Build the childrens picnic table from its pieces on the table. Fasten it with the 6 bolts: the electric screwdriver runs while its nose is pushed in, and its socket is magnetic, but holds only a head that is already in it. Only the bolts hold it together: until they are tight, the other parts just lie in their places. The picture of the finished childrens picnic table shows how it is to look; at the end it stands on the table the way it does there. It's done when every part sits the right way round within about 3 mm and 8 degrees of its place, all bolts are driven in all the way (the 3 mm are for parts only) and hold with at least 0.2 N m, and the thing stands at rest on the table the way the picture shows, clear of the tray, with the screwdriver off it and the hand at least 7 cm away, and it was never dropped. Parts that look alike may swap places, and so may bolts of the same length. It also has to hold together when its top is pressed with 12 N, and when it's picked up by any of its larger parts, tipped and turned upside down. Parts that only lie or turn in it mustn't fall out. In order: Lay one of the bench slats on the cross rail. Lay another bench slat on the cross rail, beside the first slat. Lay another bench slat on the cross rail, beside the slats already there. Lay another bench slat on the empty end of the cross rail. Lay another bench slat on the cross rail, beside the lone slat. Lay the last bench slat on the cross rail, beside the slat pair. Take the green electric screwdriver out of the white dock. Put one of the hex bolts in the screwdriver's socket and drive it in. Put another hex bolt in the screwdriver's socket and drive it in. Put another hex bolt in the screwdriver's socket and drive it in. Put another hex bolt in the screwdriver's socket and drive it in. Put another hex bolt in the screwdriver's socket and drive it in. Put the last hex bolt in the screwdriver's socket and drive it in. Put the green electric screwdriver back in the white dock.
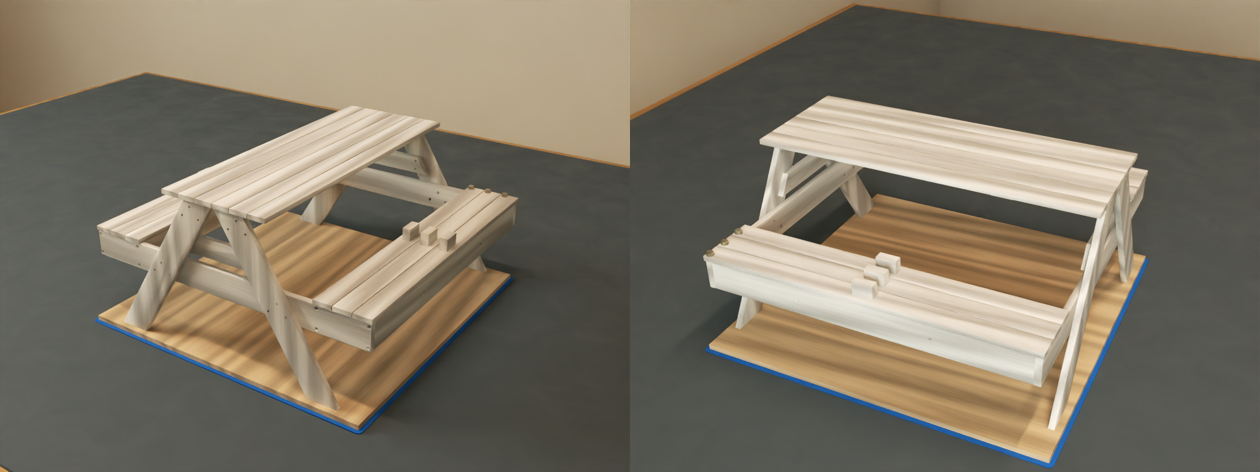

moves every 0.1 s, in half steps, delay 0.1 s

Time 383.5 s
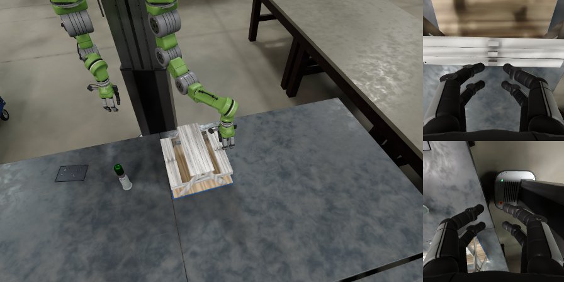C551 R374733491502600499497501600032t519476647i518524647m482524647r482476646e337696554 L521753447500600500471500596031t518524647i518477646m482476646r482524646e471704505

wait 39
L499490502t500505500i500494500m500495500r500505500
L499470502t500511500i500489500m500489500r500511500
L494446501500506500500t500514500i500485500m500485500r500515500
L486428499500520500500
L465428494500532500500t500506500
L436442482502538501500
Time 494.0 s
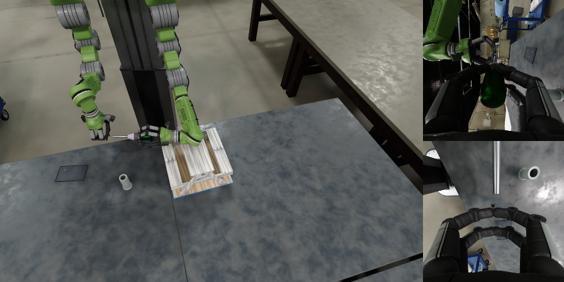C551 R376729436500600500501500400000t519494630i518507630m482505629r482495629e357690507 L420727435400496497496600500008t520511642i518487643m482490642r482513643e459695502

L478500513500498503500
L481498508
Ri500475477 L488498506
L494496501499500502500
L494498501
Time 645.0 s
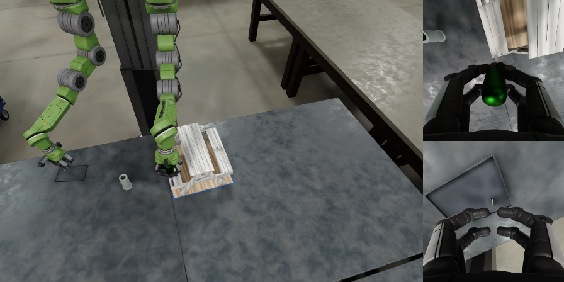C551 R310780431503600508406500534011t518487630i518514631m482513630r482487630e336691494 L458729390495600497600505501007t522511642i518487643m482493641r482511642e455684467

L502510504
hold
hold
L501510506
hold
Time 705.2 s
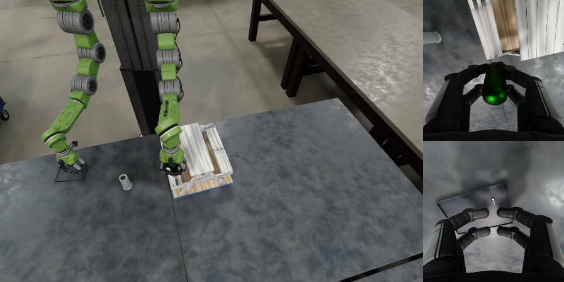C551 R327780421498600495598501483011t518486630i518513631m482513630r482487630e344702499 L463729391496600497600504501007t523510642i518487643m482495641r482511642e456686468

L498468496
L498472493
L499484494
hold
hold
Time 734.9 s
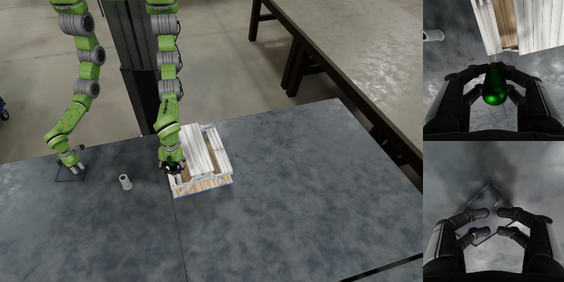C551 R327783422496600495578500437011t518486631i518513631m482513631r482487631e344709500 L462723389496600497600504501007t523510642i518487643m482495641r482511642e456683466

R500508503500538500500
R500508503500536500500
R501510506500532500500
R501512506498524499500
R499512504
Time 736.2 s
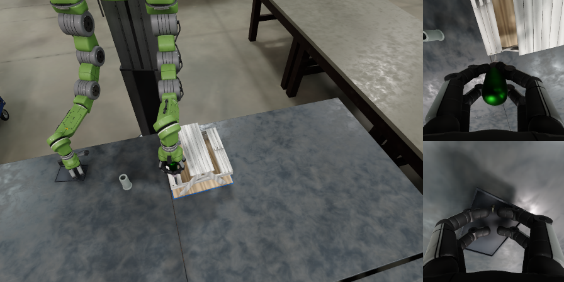C551 R327787422495600497552500414011t518486631i518513631m482513631r482487631e344710500 L462723389496600497600504501007t523510642i518487643m482495641r482511642e457683466

R500506503
R500506503
R500506503
R499508504
R499508504
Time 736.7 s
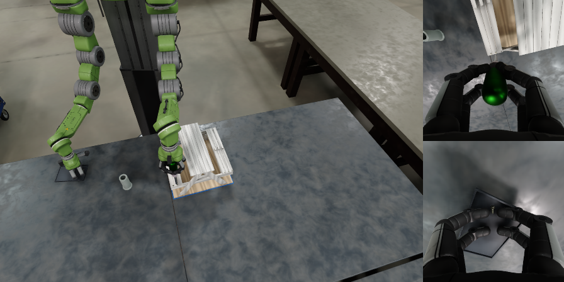C551 R327788422495600497552500415010t518487630i518513630m482513631r482487631e344710499 L462723390496600497600504501007t523510642i518487643m482495641r482511642e456683466

Ri500501501
Rr500501500
Rt500501500i500498499m500496498r500504498
Rt500503499i500495498m500493497r500507497
Rt500504499i500494498r500507497
hold
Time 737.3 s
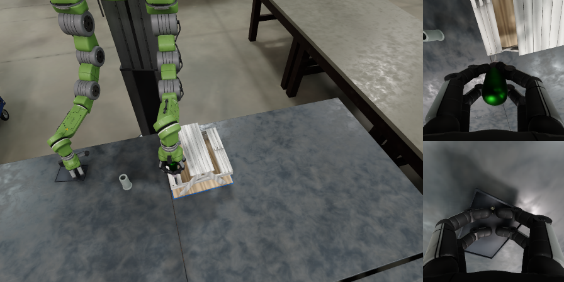C551 R327789422495600497552500415005t518489628i518510628m482509629r482491629e344711499 L462723389496600497600504501007t523510642i518487643m482495641r482511642e456683465

Rt500502501i500497500m500497499r500503499
R500504503t500502501i500498500m500497499
Ri500498500r500503499
R500506503r500502499
Rt500498503i500503503m500503502r500498502
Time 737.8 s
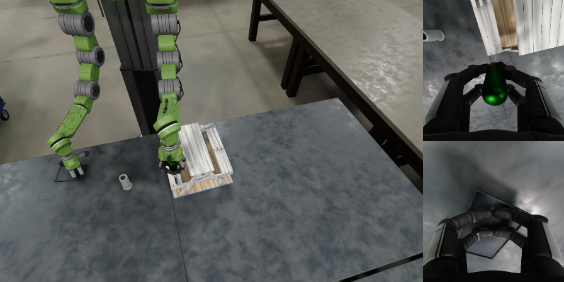C551 R327789422495600497552500415000t518492628i518507628m482507628r482493628e344711499 L462723390496600497600504501007t523510642i518487643m482495641r482511642e456683466

hold
hold
Rt500499502i500502502m500499500r500501500
Rt500501501i500498500m500495498r500504498
Rt500502500i500497499m500494497r500505497
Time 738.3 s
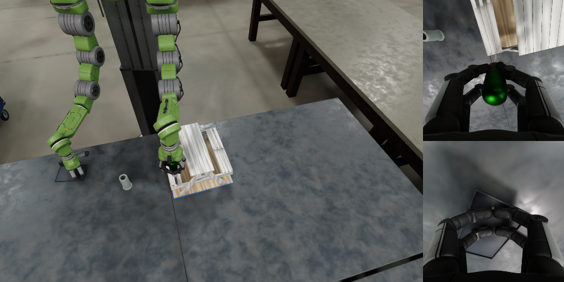C551 R327789422495600497552500415000t518492628i518507628m482508630r482492630e344710499 L462723390496600497600504501007t523510642i518487643m482495641r482511642e456683465

Ri500498500m500496498r500503498
Ri500498500r500503499
Rt500502500i500497499m500496498r500504498
hold
hold
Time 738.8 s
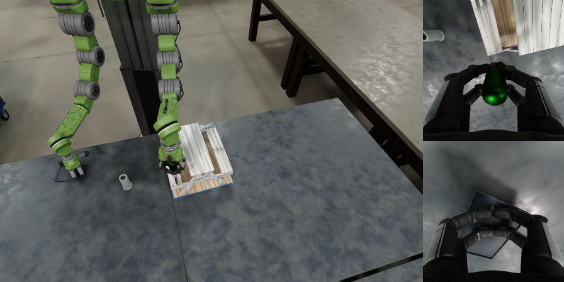C551 R327789422495600497552500415000t518492628i518507628m482506629r482494629e344710499 L462723390496600497600504501007t523510642i518487643m482495641r482511642e457683465

hold
Re502522504
hold
hold
R499506504i500496499
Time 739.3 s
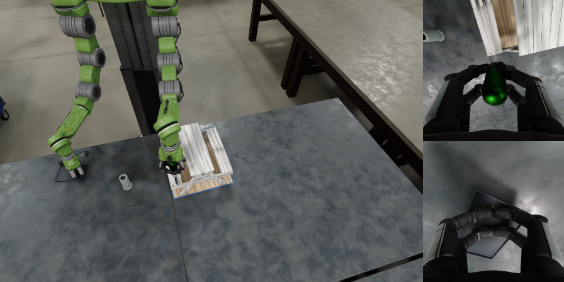C551 R327789422495600497552500415000t518492628i518507628m482506629r482494629e344713499 L462724390496600497600504501007t523510642i518487643m482495641r482511642e457684465

R499504504t500502500
R501500506
R499496504
R499492504
R498486503t500503499m500495498r500505498
R500482503i500496498
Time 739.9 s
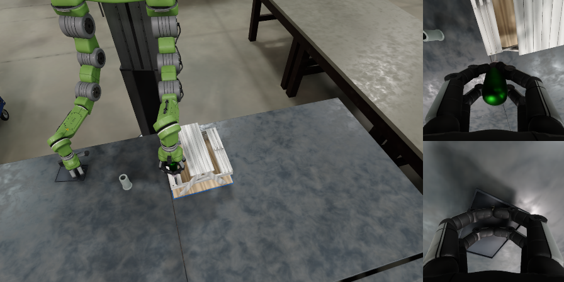C551 R327788423495600497552500415000t518492629i518506629m482506629r482494629e344713500 L462724389496600497600504501007t523510642i518487643m482495641r482511642e457684465

R499484502
Rt500503499i500495498
hold
hold
Ri500495497
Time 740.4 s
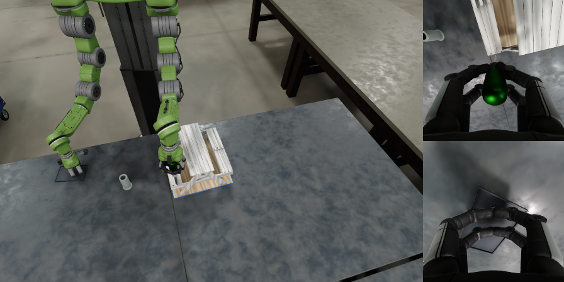C551 R327786423495600497552500415000t518493629i518506630m482506629r482494629e344713500 L462723389496600497600504501007t523510642i518487643m482495641r482511642e457684465

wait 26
Ri500494496
hold
hold
hold
hold
hold
R503492502t500506497i500490494m500490495r500510495 L497494508
R506474502t500511492i500483487m500483488r500517488 L488488519
R515456504500502500500t500515489i500478482m500478483r500522483 L478488533499500504500
R530442510500510500500i500477481 L472492544498500519500
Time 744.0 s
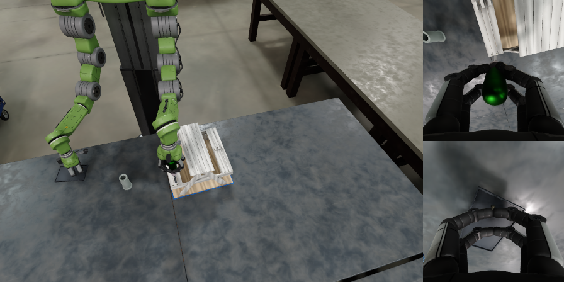C551 R328782422495600497552500414000t518493629i518506630m482506629r482494629e345713501 L461723391496600497600504501007t523511642i518487643m482495641r482511642e456684466

R546434512501516498500t500515489m500478483r500522483 L470498550500500533500e514504541
R559430514501520498500e515488506 L470500553502500541500
R565430514501520498500 L472500551499498544500
R567434518501520498500 L473506550500498547500
R566428515502520497500 L475500544500500547500
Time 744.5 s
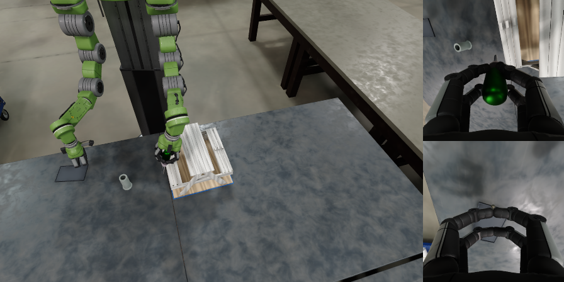C551 R341766426495600498539500408000t518494629i518507630m482505629r482495629e348710504 L453723403467594495594534501007t523511642i518487643m482495641r482511642e459687478

R564432515502522497500 L474502541501502546500
R562432514502522497500 L476504539501502546500
R565430516502522497500 L477504538500500547500
R565428516502522497500 L480504537500500547500
R565428516502520497500e516458495 L480504537500500547500
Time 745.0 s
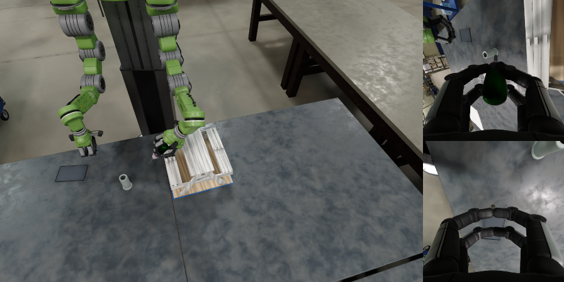C551 R358748429497600499521500402000t518494629i518507630m482505629r482495629e352706505 L446724413432574495574568501007t523511642i518487643m482495641r482511642e463692487

R561430516500520497500e515446496 L478504536500500547500e508518526
R558434516500520497500e516440499 L475504536500500547500
R552444517501518498500 L474508538501502546500e502528524
R544450511501514498500e512456494 L471504538501502546500
R533466510501510498500 L469508542501500546500e495532526
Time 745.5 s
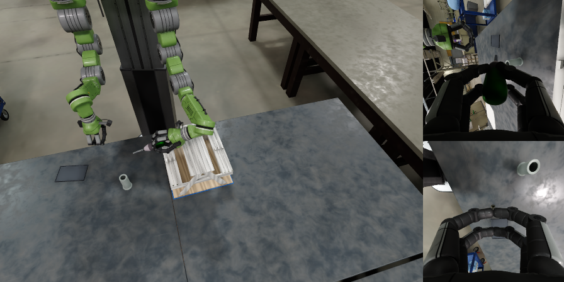C551 R373732433498600499504499400000t518494630i518507630m482505629r482495629e356694505 L439725422409541495541591500007t523511642i518487643m482495641r482511642e465696495

R516478505 L463504542499500544500
L456510542500502543500
R497496500 L448502533500502543500
R497500500501500498500 L443504522501502536500
L446502512500500523500
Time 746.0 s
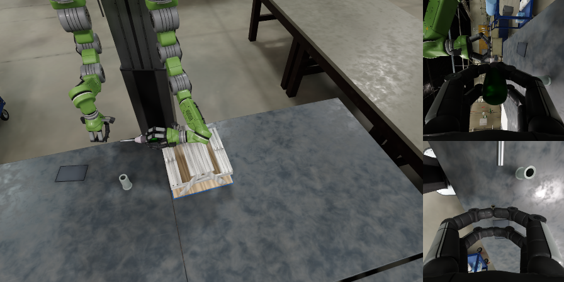C551 R376728434499600500501500400000t518494630i518507630m482505629r482495629e357690504 L428726431400503496503600500007t523511642i518487643m482495641r482511642e462703502

L459500504
L478498503
R499498504
L500498503499500502500
L500498503
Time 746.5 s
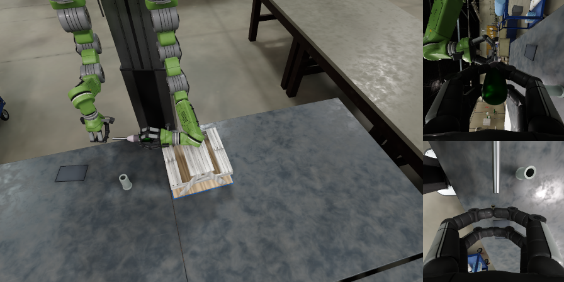C551 R376728434499600500501500400000t518494630i518507630m482505629r482495629e357690504 L422726432400497496497600500007t523511642i518487643m482495640r482511642e459705504

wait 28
Ri500476480
hold
hold
hold
hold
hold
hold
hold
hold
hold
hold
hold
Rt500514490i500477481m500479484r500521484
Rt500514491i500478482m500479485r500520485
Rt500513491m500480485
Rm500480486r500520486
hold
Ri500479482r500519486
Ri500479483m500481486
Rt500512491
L498496503
L490496507
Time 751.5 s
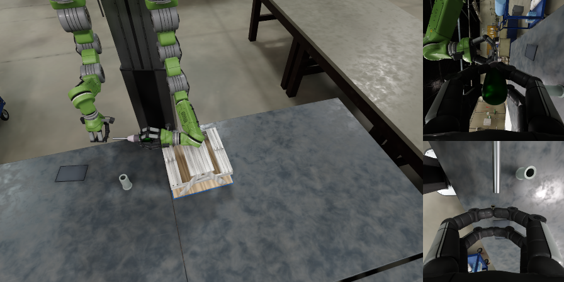C551 R376728434499600500501500400000t518494630i518507630m482505629r482495629e357690504 L422726432400496496496600500007t523511642i518487643m482495640r482511642e459705504

L483496510
L477496510
L477496508
L482496504
L490496503
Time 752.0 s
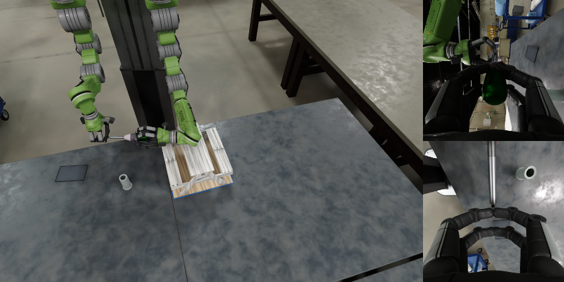C551 R376728434499600500501500400000t518494630i518507630m482505629r482495629e357690504 L417726433400496496496600500007t523511642i518487643m482495640r482511642e457706506

L494496501
L496498502504500501500
Rt500512492 L495498504519500502500
L495498504532500501500
L494498501539500502500
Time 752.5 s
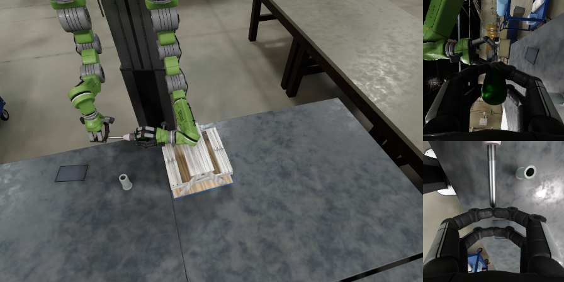C551 R376728433499600500501500400000t518494630i518507630m482505629r482495629e357690504 L416726433400496496496600508007t523511642i518487643m482495640r482511642e456706507

L494498501540500500500
L494500501540500500500
L496500502540500500500
L496500505542500501500
L496498505540500500500
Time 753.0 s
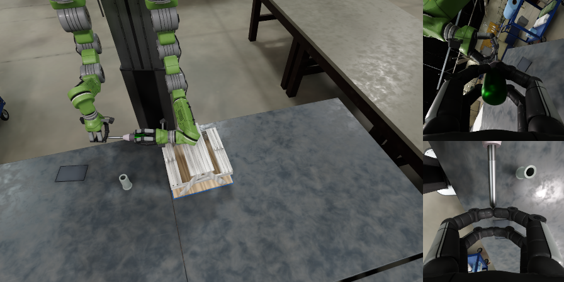C551 R376728433499600500500500400000t518494630i518507630m482505629r482495629e357690504 L416726433400498495496591542007t523511642i518487643m482495640r482511642e456705507

L496498505539500502500
L495496504539500502500
L496496502540500500500
L496498502540500500500
L497500500540500503500
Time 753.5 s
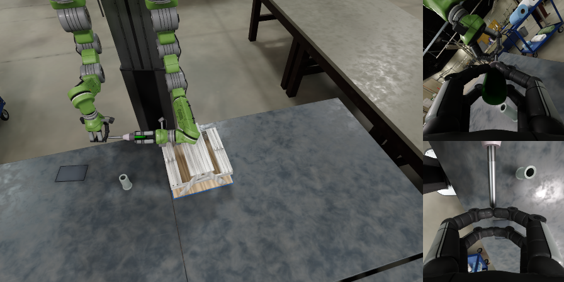C551 R376728434499600500501500400000t518494630i518507630m482505629r482495629e357690504 L416726433400501494496571570007t523511642i518487643m482495640r482511642e456704508

L497500500540500503500
L497500500539500502500
L498500503540500500500r500476486
L498498503540500500500
L496498505539500502500
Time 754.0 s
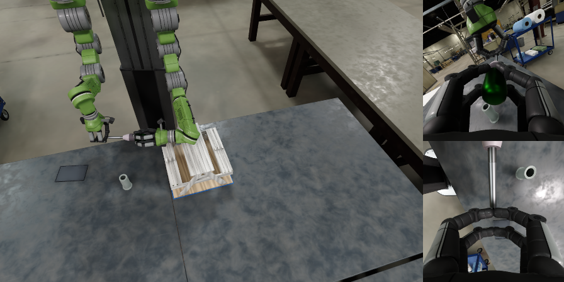C551 R376728433499600500500500400000t518494630i518507630m482505629r482495629e357690504 L416727432400502494496542591007t523511642i518487643m482495640r482510642e456703507

L498498503539500502500
L498498503540500500500
L499496502540500500500
L499498502539500502500
L498498503537500500500
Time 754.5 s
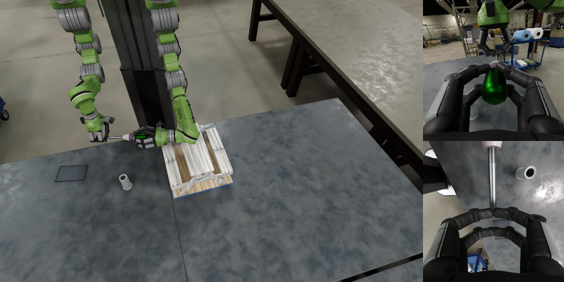C551 R376728434499600500501500400000t518494630i518507630m482505629r482495629e357690504 L416727433400504495496508600007t523511642i518487643m482495640r482510642e456701506

L498498503533500500500
L498498503520500500500
hold
hold
Ri500479482
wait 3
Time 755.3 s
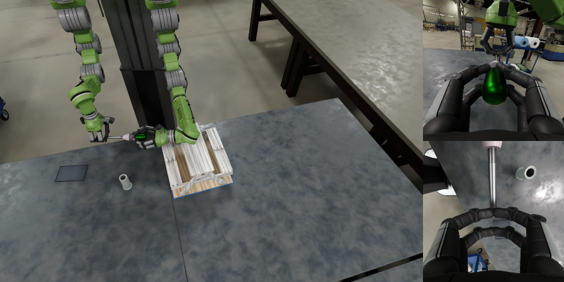C551 R376728434499600500501500400000t518494630i518507630m482505629r482495629e357690504 L416727433400505496496490599007t523511642i518487643m482495640r482510642e457700506

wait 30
Rt500511493
hold
hold
Rt500508495i500484488m500486491r500514491
Rt500502499i500495497m500495498r500505498
Rt500499500i500501500m500500501r500500501
Rt500498500m500501500r500499500
Rt500498500i500502500m500502499r500499499
Rt500497500i500503500m500502499r500498499
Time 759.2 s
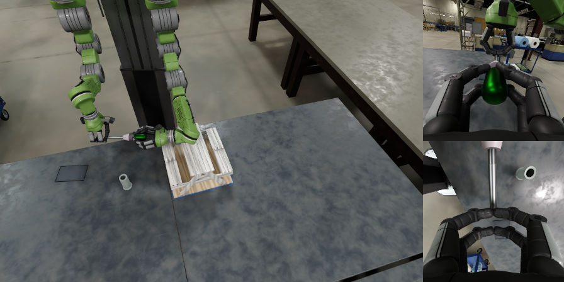C551 R376728434499600500501500400000t518493630i518507630m482507630r482493630e357690504 L416727433400505496496490599007t523511642i518487643m482495640r482510642e457700506

Ri500504500m500502499r500498499
Rt500498500i500503500m500502500r500497500
Rt500498500m500502500
Rm500502501r500498501
Rt500497501i500503501m500504501r500496501
Rt500497501m500505501r500496501
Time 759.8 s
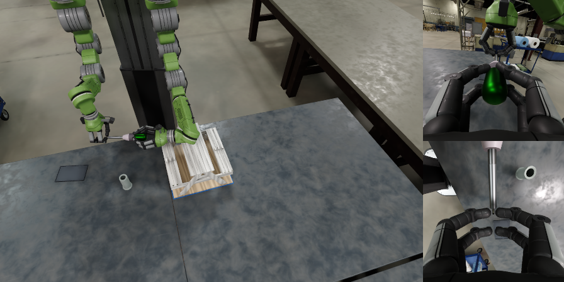C551 R376728434499600500501500400006t518489630i518511630m482510630r482490630e357690504 L416727433400505496496490599007t523511642i518487643m482495640r482510642e457700506

Ri500503500
Rr500498500
Rt500499500
R496498502 L504498501
L510498503
R493500502e498494503 L519498502
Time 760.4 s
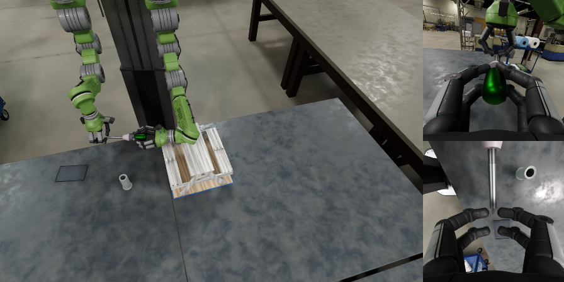C551 R376728434499600500501500400012t518486631i518514630m482515631r482486631e357690504 L416727433400505496496490599007t523511642i518487643m482495640r482510642e457700506

R490500503 L523496502
R489498502 L529496502
R490500503 L532498501498500499500
R493498502e498494503 L532494491486502492500
L530492483475502484500
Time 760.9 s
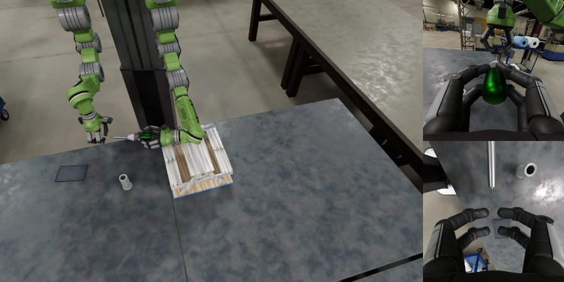C551 R374728433499600500500500400013t518486631i518514630m482515631r482486631e357689505 L423727433400505496495490599007t523511642i518487643m482495640r482510642e459698504

L529490474468504476500
L529490472465504474500
L530488470464506471500
L529490472464508471500
L528488473466510469500
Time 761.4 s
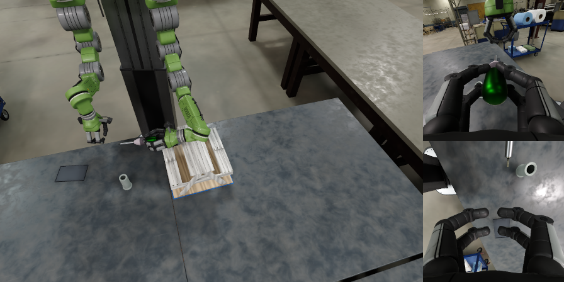C551 R374728433499600500501500400013t518486631i518514630m482515631r482486631e356689505 L431726426403523496500517599007t523511642i518487643m482495640r482510642e462696499

L526488475468510469500
L526488475470512467500
L524490475471514466500
L524490478472516464500
L525488476474516465500
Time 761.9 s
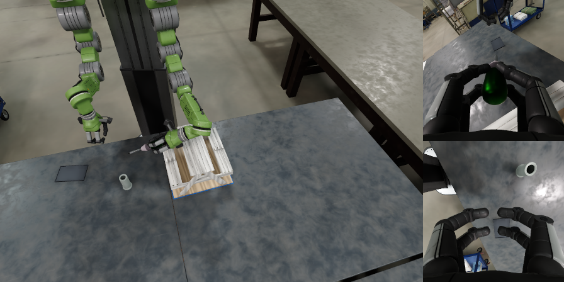C551 R374728433499600500501500400013t518486631i518514630m482515631r482486631e356688505 L438724419413549496519541589007t523511642i518487643m482495640r482510642e464692494

L525488476475518466500
L525488476476520465500
L524488475478520466500
L524488475479522464500
L522490477481524466500
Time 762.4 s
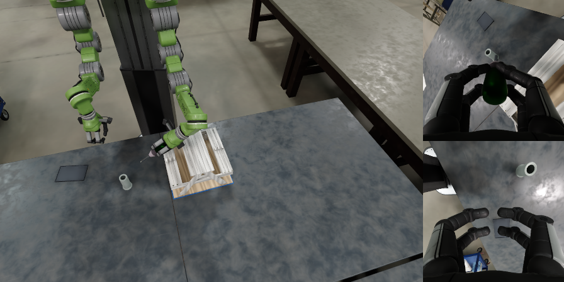C551 R374728433499600500501500400013t518486631i518514630m482515631r482486631e356688505 L445723412431572496547549573007t523511642i518487643m482495640r482510642e464689488

L524490478481524466500
L525490476482526467500
L525488476484528465500e492494467
L525488476485530466500
L525490476488530466500
